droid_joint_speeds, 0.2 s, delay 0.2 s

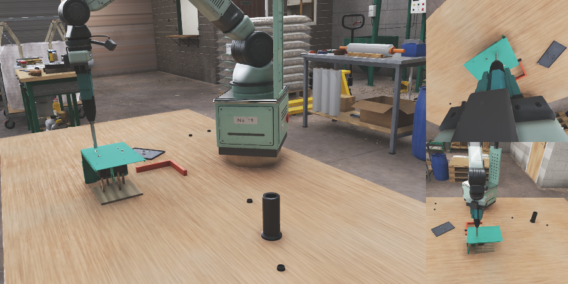R joints -39 39 7 80 -5 62 23, 401 356 297, -1 -1 -100, 42 -91 1, 34. Camera -294 1335 479, 30 -91 -29, -95 -30 -5

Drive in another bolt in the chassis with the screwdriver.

[0.00, 0.01, 0.00, 0.02, 0.00, -0.03, 0.00, 1.00]
